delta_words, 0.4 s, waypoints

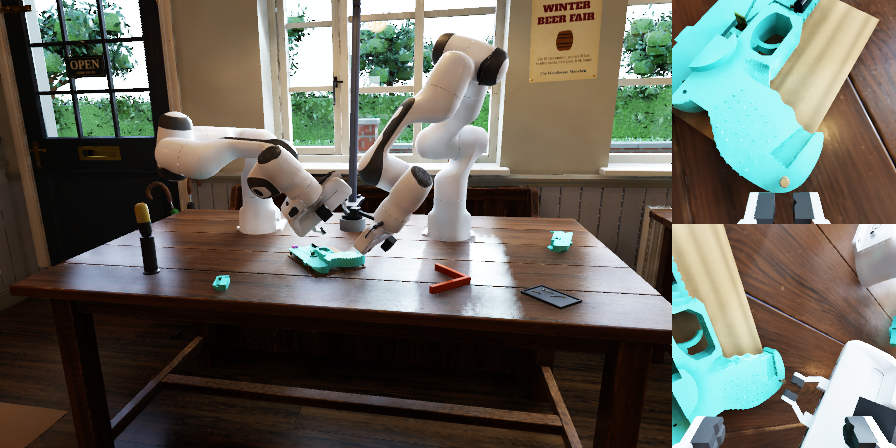R -16 330 1307, 58 73 36, 76 -64 10, 74. L 79 414 1293, -50 80 33, 53 -2 85, 11. Camera 474, -1 25 97, 100 2 0

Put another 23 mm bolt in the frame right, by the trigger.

R right 0 L right 17 up 28 near 16 tipaway 3 ccw 4 tipright 3
